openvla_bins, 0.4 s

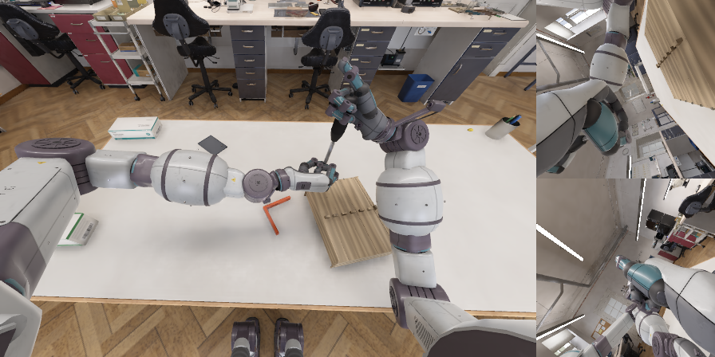R 131 -144 376, -77 30 -57, -55 -76 35, 0, tips 86 116 98, 31 45 89, 7 37 75. L 189 -52 587, 55 -60 58, -84 -38 40, 0, tips 24 -49 133, 28 -65 135, 9 -55 79. Base. Camera 715, 0 -59 -81

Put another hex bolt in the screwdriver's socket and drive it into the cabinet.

128 128 128 128 128 128 0 128 128 128 128 128 128 128 128 128 128 134 135 128 128 128 0 127 127 128 128 128 128 128 128 128 128 128 128
